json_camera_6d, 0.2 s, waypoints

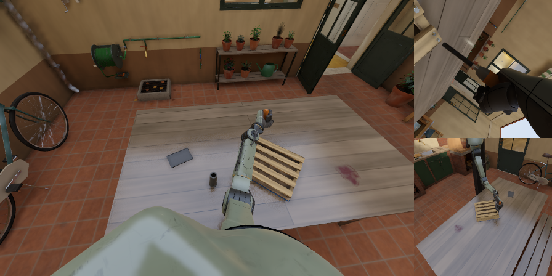R 406 -120 919, 97 -19 18, -26 -70 66, 0, tips 44 76 123, 27 49 78, 7 49 78, -13 45 71. Base. Head 50 50. Camera 845, 0 -64 -77
{"arm": {"position": [0.406, -0.120, 0.919], "rotation": [-0.006, 0.687, 0.727, -0.260, -0.703, 0.662], "gripper": 0.000, "thumb": [0.044, 0.076, 0.123], "index": [0.027, 0.049, 0.078], "middle": [0.007, 0.049, 0.078], "ring": [-0.013, 0.045, 0.071]}, "base": [0.000, 0.000, 0.000], "head": [0.871, 0.872]}

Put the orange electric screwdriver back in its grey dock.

{"arm": {"position": [0.405, -0.120, 0.919], "rotation": [-0.017, 0.690, 0.724, -0.251, -0.703, 0.665], "gripper": 0.000, "thumb": [0.043, 0.078, 0.122], "index": [0.028, 0.057, 0.071], "middle": [0.006, 0.055, 0.072], "ring": [-0.014, 0.046, 0.068]}, "base": [0.000, 0.000, 0.000], "head": [0.868, 0.873]}
